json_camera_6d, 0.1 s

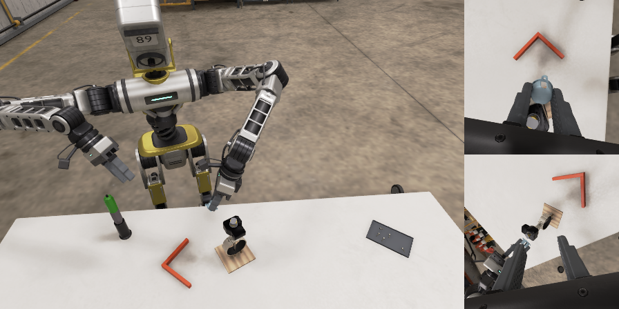R -301 64 780, 60 73 33, -64 18 75, 43. L -57 150 847, -40 77 49, 5 -52 85, 26. Base. Camera 944, -3 -76 -65
{"right": {"position": [-0.301, 0.064, 0.780], "rotation": [-0.485, 0.657, -0.577, -0.639, 0.183, 0.747], "gripper": 0.043}, "left": {"position": [-0.057, 0.150, 0.847], "rotation": [-0.917, -0.364, -0.164, 0.053, -0.518, 0.854], "gripper": 0.026}, "base": [0.000, 0.000, 0.000]}

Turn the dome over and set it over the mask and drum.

{"right": {"position": [-0.302, 0.063, 0.779], "rotation": [-0.491, 0.640, -0.591, -0.654, 0.177, 0.735], "gripper": 0.043}, "left": {"position": [-0.026, 0.164, 0.849], "rotation": [-0.968, -0.246, 0.039, 0.178, -0.573, 0.800], "gripper": 0.000}, "base": [0.000, 0.000, 0.000]}
